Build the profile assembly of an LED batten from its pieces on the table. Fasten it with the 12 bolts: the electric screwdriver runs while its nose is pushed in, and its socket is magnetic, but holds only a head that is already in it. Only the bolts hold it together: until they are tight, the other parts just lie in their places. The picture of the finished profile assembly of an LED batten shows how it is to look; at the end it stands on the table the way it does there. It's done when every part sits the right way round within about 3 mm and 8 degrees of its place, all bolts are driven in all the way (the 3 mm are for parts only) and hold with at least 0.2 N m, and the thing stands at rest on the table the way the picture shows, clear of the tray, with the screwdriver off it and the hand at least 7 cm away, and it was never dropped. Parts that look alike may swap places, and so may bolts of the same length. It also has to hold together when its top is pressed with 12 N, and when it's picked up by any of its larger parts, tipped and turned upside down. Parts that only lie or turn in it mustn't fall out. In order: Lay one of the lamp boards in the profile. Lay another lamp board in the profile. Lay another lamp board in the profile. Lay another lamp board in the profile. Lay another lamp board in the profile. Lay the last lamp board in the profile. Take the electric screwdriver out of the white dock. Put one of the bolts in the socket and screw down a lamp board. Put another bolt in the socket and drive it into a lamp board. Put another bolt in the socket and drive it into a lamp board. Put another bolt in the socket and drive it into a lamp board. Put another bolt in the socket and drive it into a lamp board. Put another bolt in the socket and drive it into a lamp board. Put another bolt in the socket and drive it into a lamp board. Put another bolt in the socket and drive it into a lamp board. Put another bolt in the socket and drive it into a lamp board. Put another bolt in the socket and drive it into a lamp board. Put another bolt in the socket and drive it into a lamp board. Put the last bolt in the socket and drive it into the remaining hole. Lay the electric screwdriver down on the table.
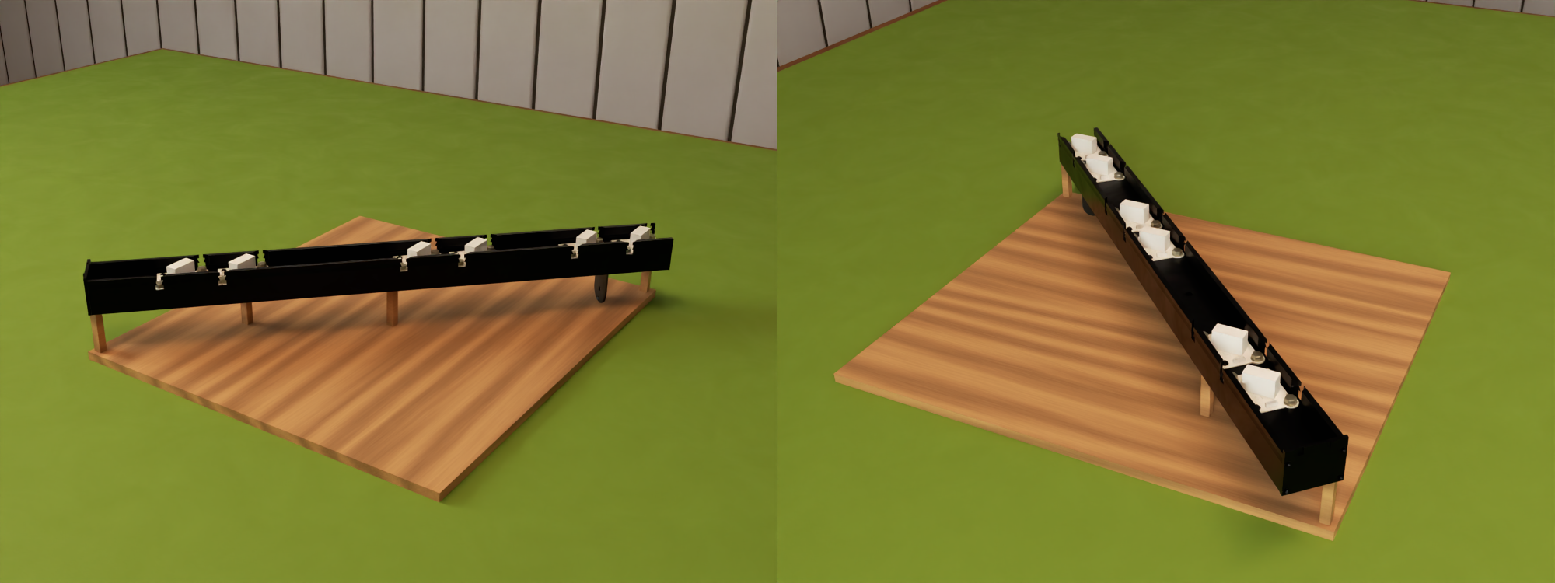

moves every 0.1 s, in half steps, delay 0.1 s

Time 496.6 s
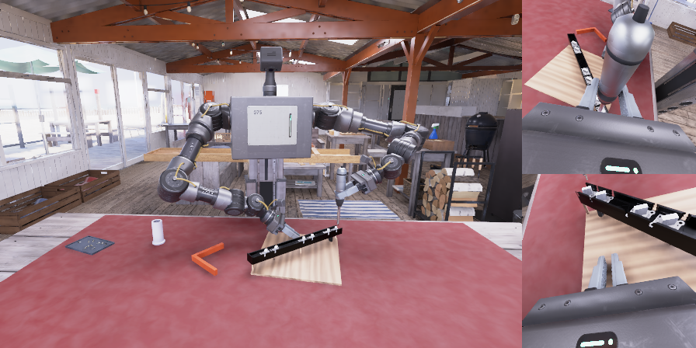C514 R535629508581558488486500401011e419573497 L569585505412548499497498600036e663538559

R499508499 L493512480510500508500
L499510484510500508500
L505510490507500505500
hold
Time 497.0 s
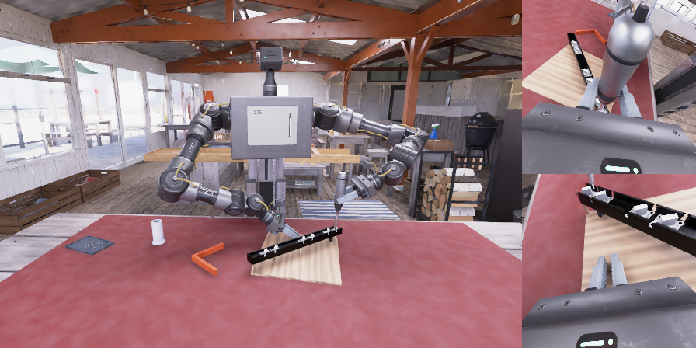C514 R535629508581558488486500401011e419573497 L568588501410544501498492600036e661541556

hold
hold
hold
hold
hold
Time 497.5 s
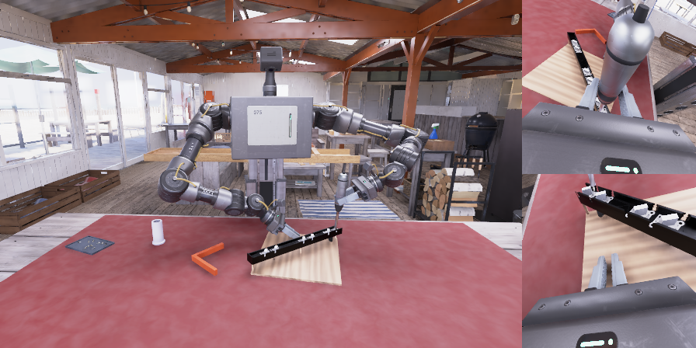C514 R535629508581558488486500401011e419573497 L568588501410544502498491600036e661541556

hold
hold
L499502499
L499506496
L500506497
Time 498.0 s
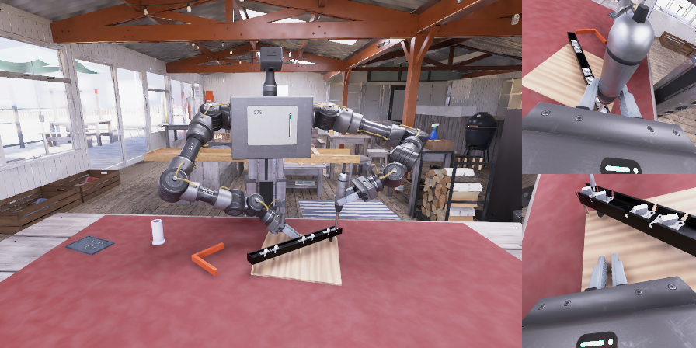C514 R535629508581558488486500401011e419573497 L568589501410544502497491600036e660541555

L502502496
L503500494
hold
L503500494
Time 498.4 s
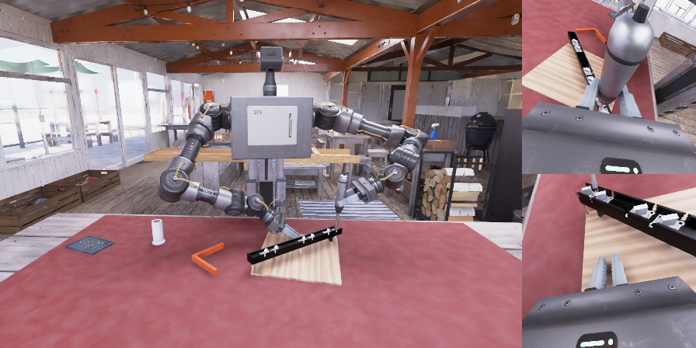C514 R535629508581558488486500401011e419573497 L568589500410543502498490600036e660542555

hold
L504502496
L503502497
L501502499
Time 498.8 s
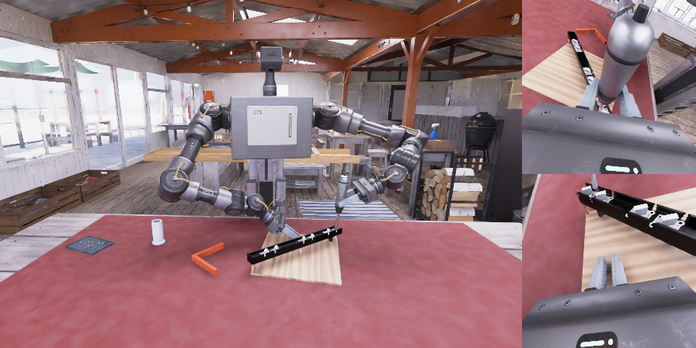C514 R535629508581558488486500401011e419573497 L569590500410543502498490599036e660542555

L499502501
L495502507493500495500
L492500512492500494500
L494502511
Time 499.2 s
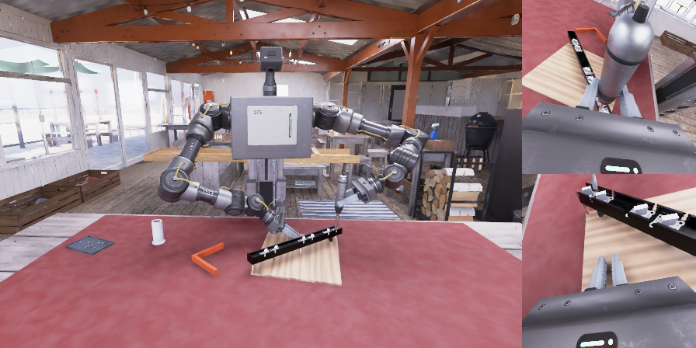C514 R535629508581558488486500401011e419573497 L568590501411545500497494600036e661541556

L497502506499500499500
L501500499
hold
L500498497
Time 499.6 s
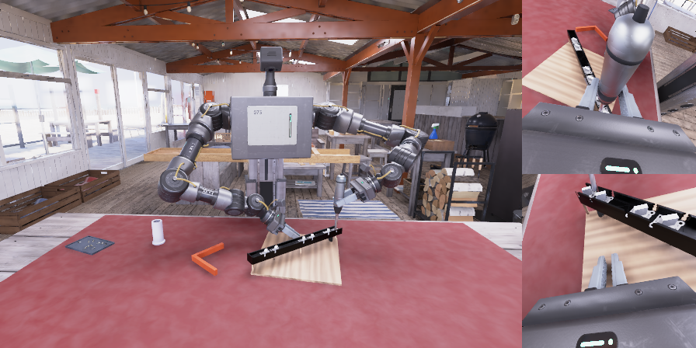C514 R535629508581558488486500401011e419573497 L568590502411546500497495600036e661541556

hold
hold
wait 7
L501498499
hold
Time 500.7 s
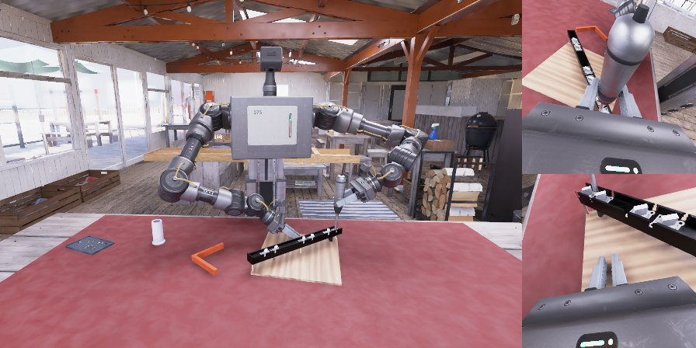C514 R535629508581558488486500401011e419573497 L568590502411546500498495600036e661542556

L502498496
L502498496
L500498500
hold
hold
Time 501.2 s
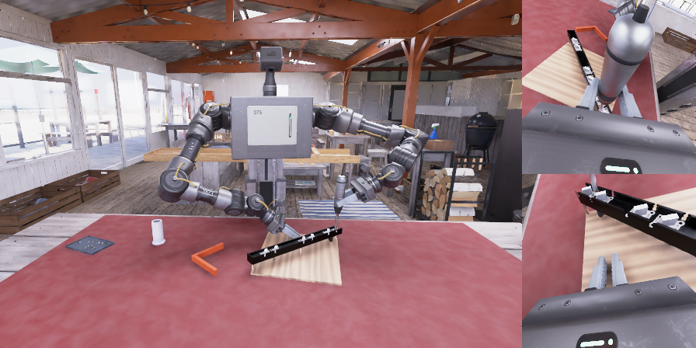C514 R535629508581558488486500401011e419573497 L567590502411546500497494600036e661541556

hold
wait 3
L500500497
hold
L502500496
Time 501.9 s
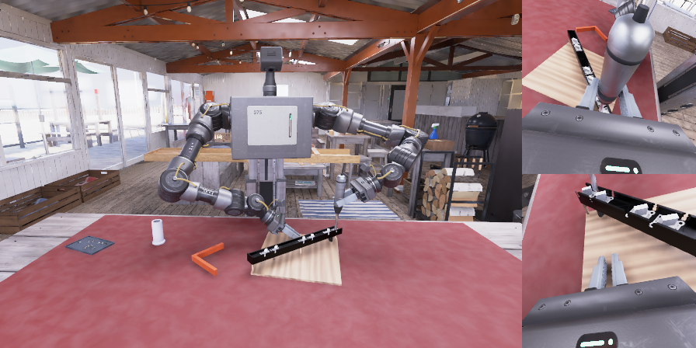C514 R535629508581558488486500401011e419573497 L568590502411546500498494600036e660542556

hold
L501502499
hold
L499502501496500498500
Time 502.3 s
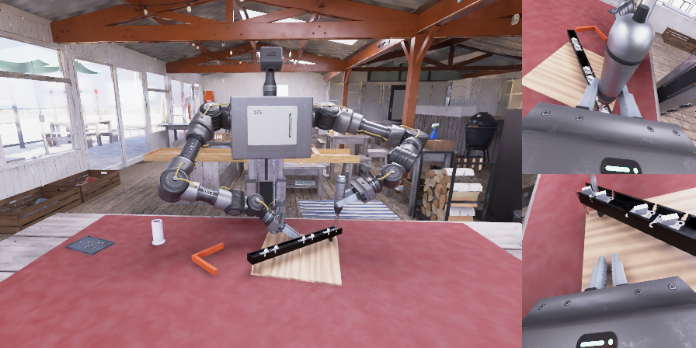C514 R535629508581558488486500401011e419573497 L568591502411546501498494600036e660542556

L496500504494500497500
L494500508490500495500
L495500510490500495500
L497500506
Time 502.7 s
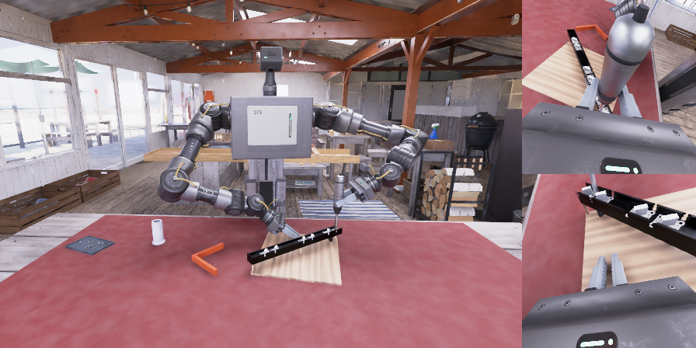C514 R535629508581558488486500401011e419573497 L567591503412548498497499600036e661541557

hold
hold
hold
hold
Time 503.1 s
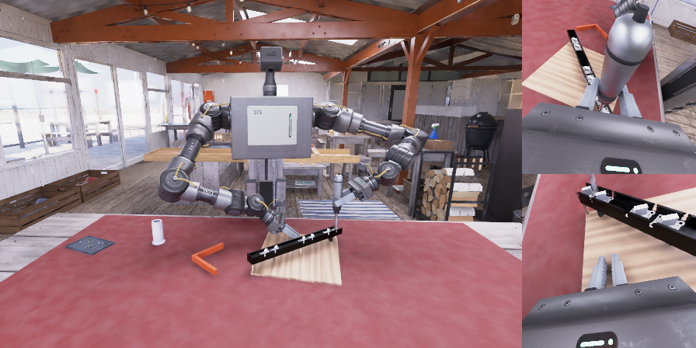C514 R535629508581558488486500401011e419573497 L567591503413549498497500600036e661541557

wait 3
L500502500
L500504500
hold
L500504500
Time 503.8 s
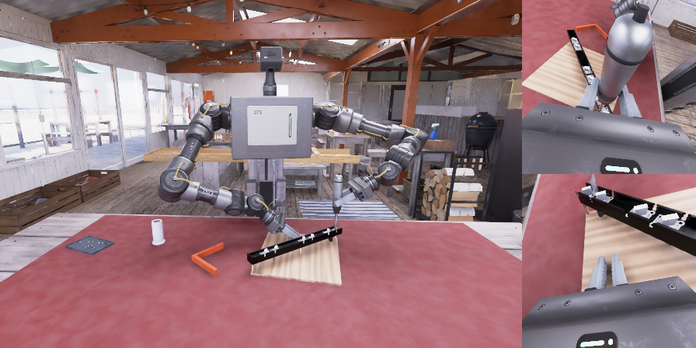C514 R535629508581558488486500401011e419573497 L567591503413548498497500600036e661541557

L500504500
L500506500
hold
hold
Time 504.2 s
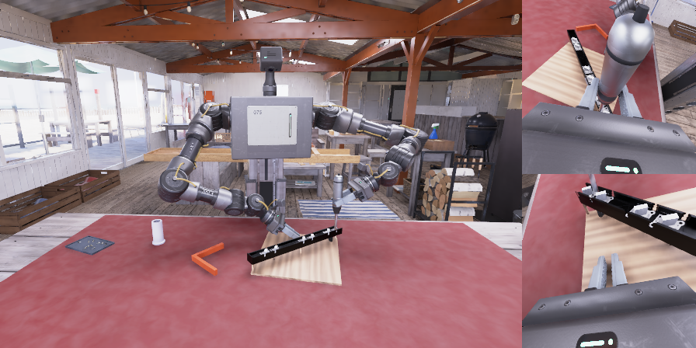C514 R535629508581558488486500401011e419573497 L567591503412548498497500600036e661541557

hold
hold
hold
L500506500
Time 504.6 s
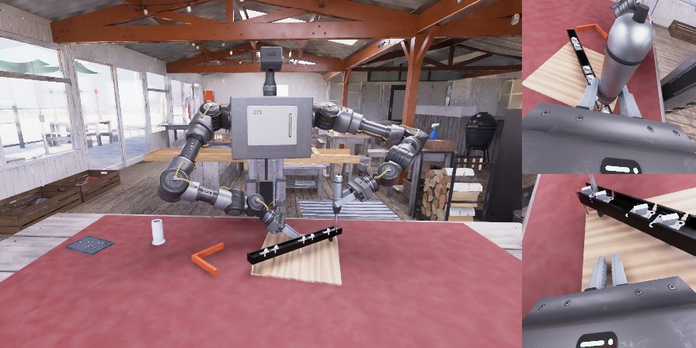C514 R535629508581558488486500401011e419573497 L567591503412548498497500600036e661541557

hold
hold
hold
hold
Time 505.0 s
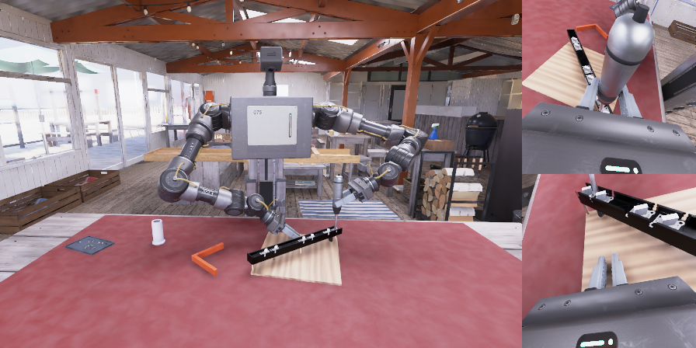C514 R535629508581558488486500401011e419573497 L567591503412548498497500600036e661541557

hold
hold
L499506499
hold
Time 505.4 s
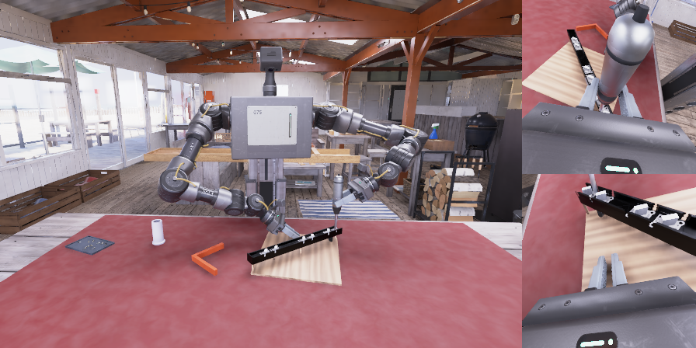C514 R535629508581558488486500401011e419573497 L567592503412548498497500600036e661542557

hold
L500504500
hold
hold
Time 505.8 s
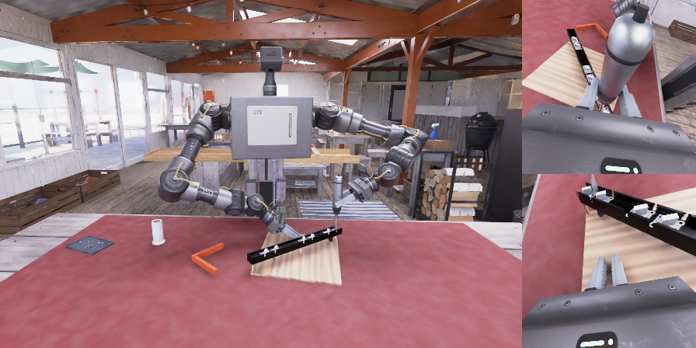C514 R535629508581558488486500401011e419573497 L567592503412548498497500600036e661542557

hold
hold
L500506500
hold
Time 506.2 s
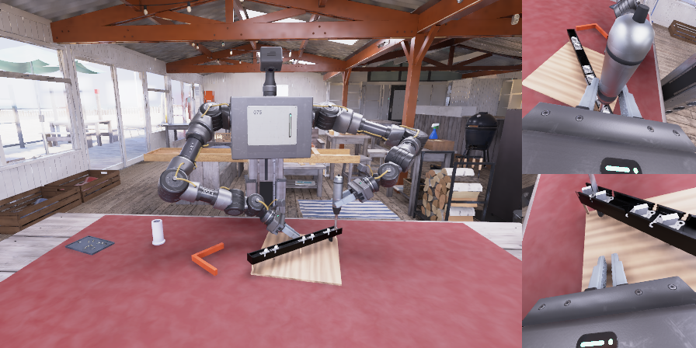C514 R535629508581558488486500401011e419573497 L567592503412548498497500600036e661542557

hold
hold
hold
hold
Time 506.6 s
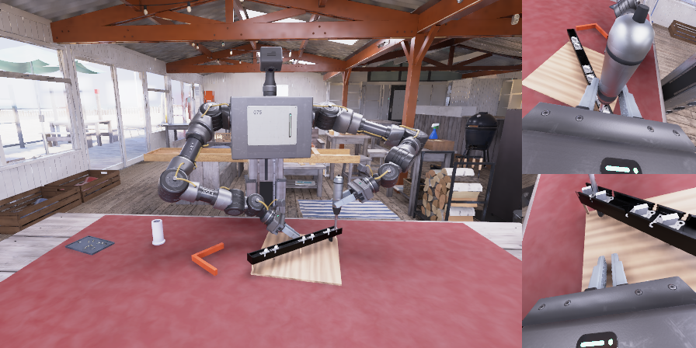C514 R535629508581558488486500401011e419573497 L567592503412548498497500600036e661542557

hold
hold
L500506500
hold
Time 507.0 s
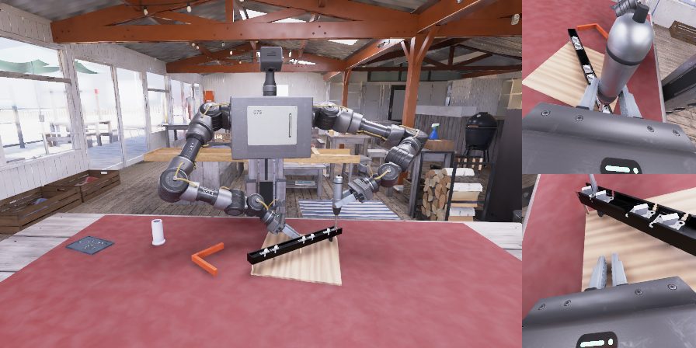C514 R535629508581558488486500401011e419573497 L567592503412548497497500600036e661542558

hold
hold
hold
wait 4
L499500499
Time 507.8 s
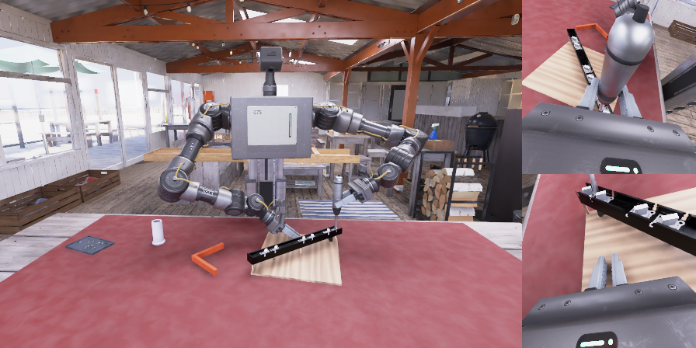C514 R535629508581558488486500401011e419573497 L567592503412548498497500600036e661542557

L499496499
L500494500
hold
L500502500
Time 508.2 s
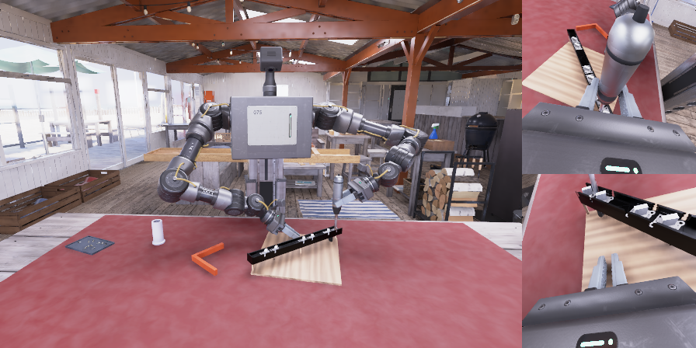C514 R535629508581558488486500401011e419573497 L567592503413548498497500600036e661541557

L500506500
L500508500
L500510500
hold
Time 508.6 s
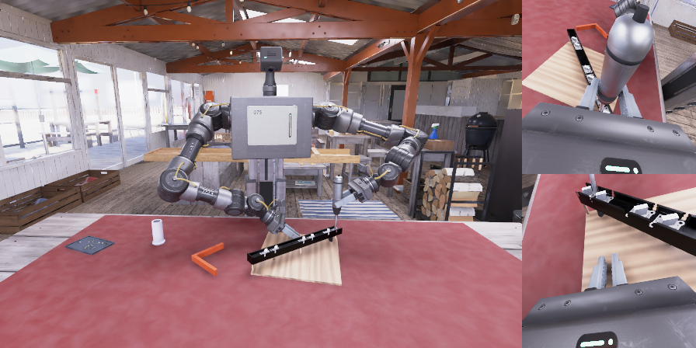C514 R535629508581558488486500401011e419573497 L567592503412548497497500600036e661542557

hold
hold
hold
hold
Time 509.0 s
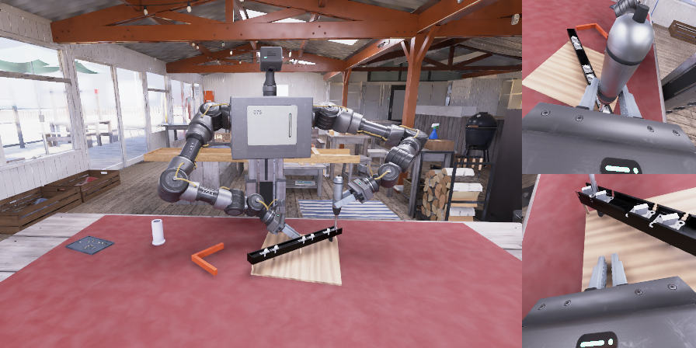C514 R535629508581558488486500401011e419573497 L567592503412548498497500600036e661542557

L499502499
L499494499
L499484499
L500480500
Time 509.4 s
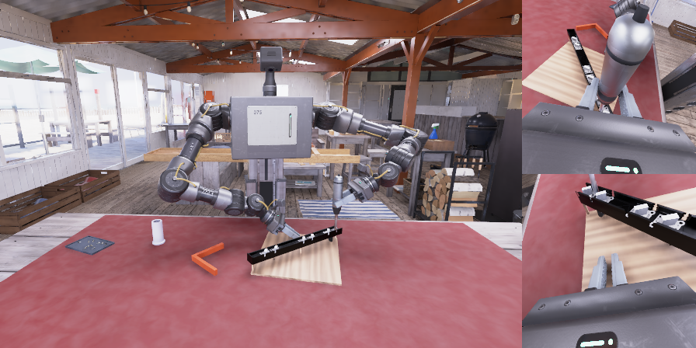C514 R535629508581558488486500401011e419573497 L567591503413549498497500600036e661542557

L500476500
hold
hold
hold
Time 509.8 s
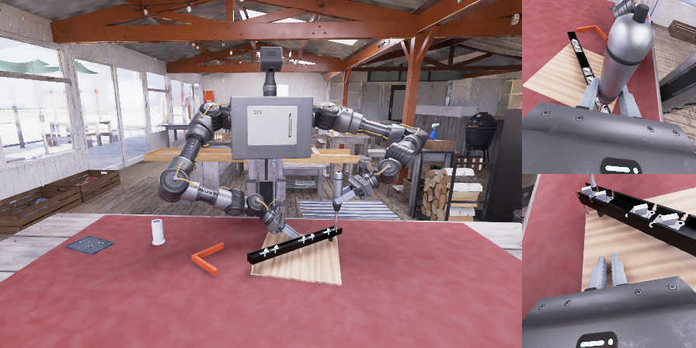C514 R535629508581558488486500401011e419573497 L567589503413549498497500600036e661540557

hold
hold
hold
hold
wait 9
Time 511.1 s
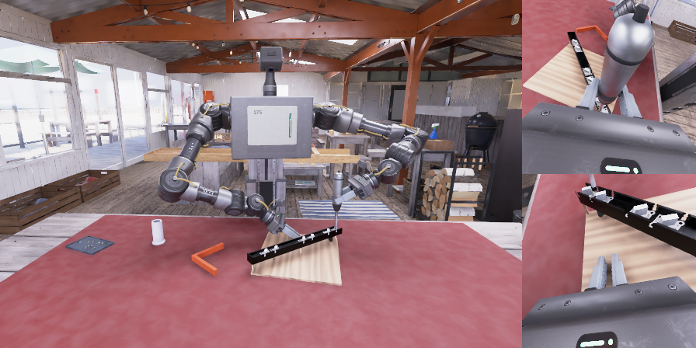C514 R535629508581558488486500401011e419573497 L567589503413549498497500600036e661540557

hold
hold
hold
hold
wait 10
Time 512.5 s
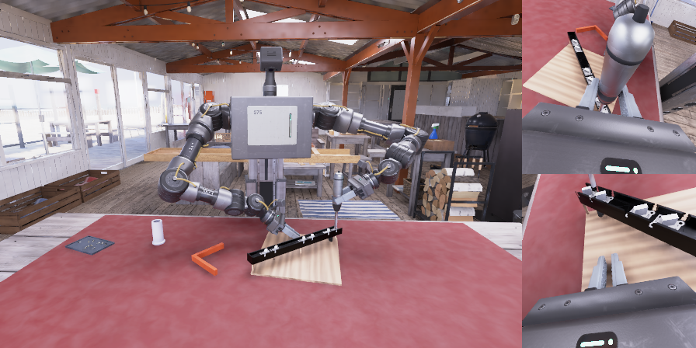C514 R535629508581558488486500401011e419573497 L567589503413549498497500600036e661540557

hold
hold
hold
hold
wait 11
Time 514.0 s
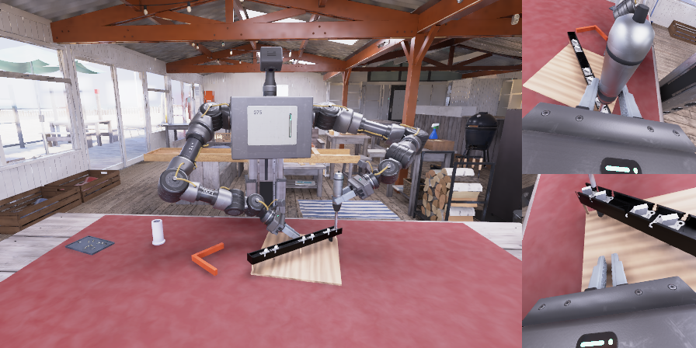C514 R535629508581558488486500401011e419573497 L567589503413549498497500600036e661540557

hold
hold
hold
hold
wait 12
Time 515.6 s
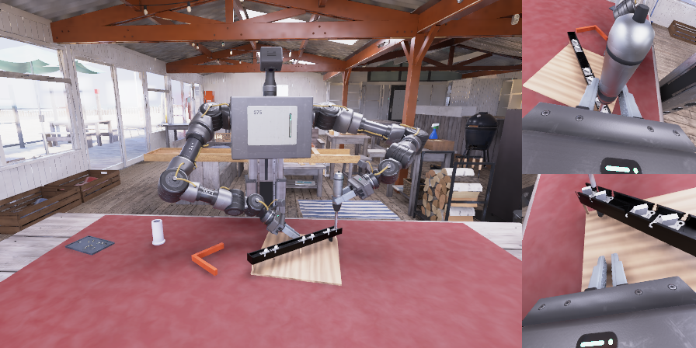C514 R535629508581558488486500401011e419573497 L567589503413549498497500600036e661540557

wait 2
R497506500
R493494501
R483476502
R467456500506504500500
R451448496514510501500
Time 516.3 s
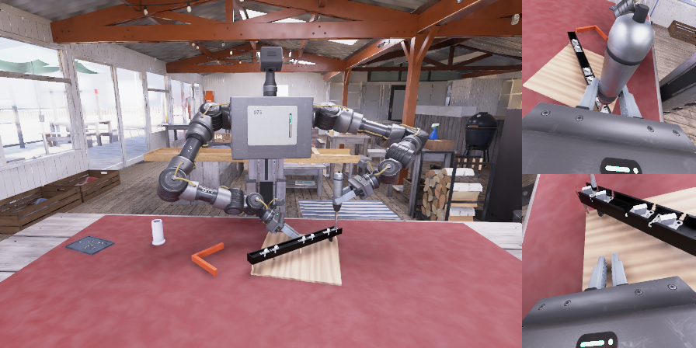C514 R533626508580559488485500401011e416570496 L567589503413549498497500600036e661540557

R434458490527522503500
R427476482541532503500
R422492479549538504500e441452500
R420498478554542505500
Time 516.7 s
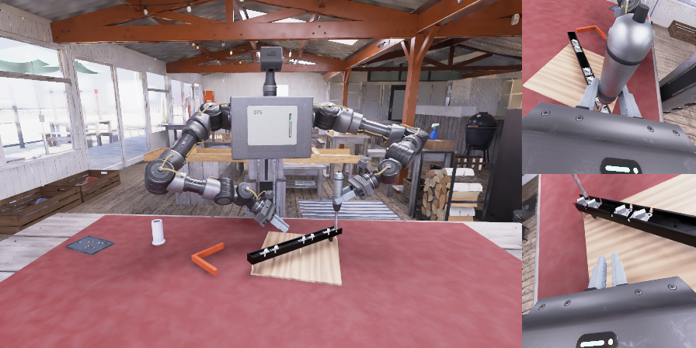C514 R520619506577562488469521407011e404561496 L567589503413549498497500600036e661540557

R420502478552544504500
R416502476552546504500
R415504477551546505500
R415502475549546507500
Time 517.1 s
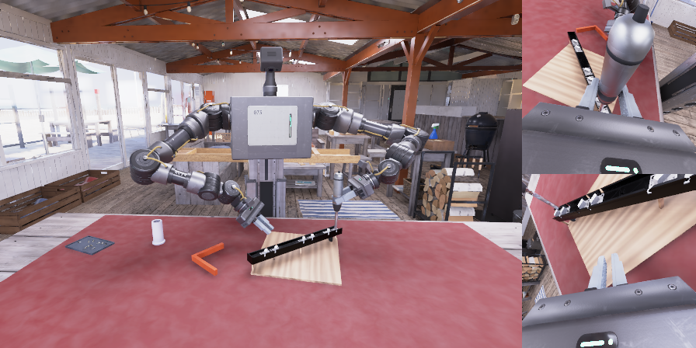C514 R504619501572569489443549434011e392552499 L567589503413549498497500600036e661540557

R418504475549548507500e451450517
R418502475546548507497
R418502475546550507509
R416502476545550505500
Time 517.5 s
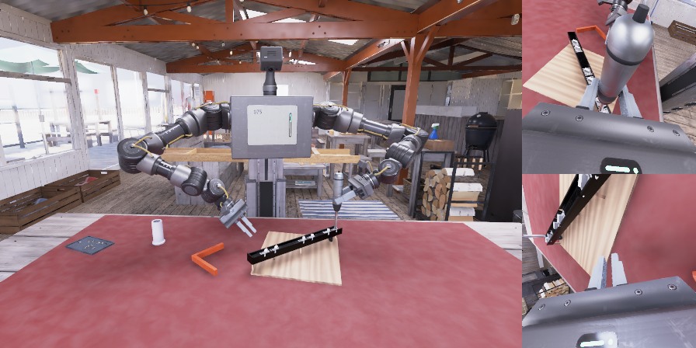C514 R487620496565575490425561474008e381543504 L567589503413549498497500600036e661540557

R416502473544552506500
R416504476542552508500
R416502476542554508500
R416500476541554506500e468464527
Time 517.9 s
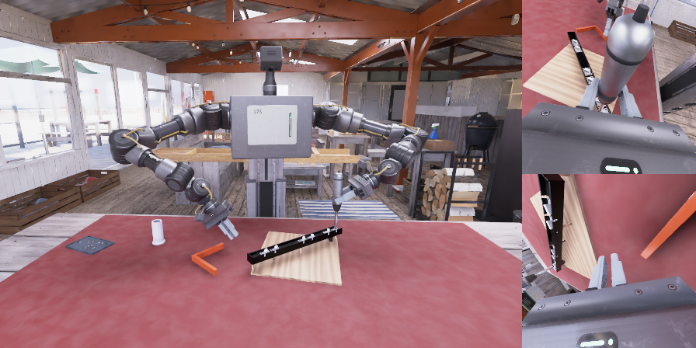C514 R470620491559581491422559521010e373536510 L566589503413549498497500600036e661540557

R416500476539556508500
R416502476536556507500
R416502476536558507500
R415502480536558507500
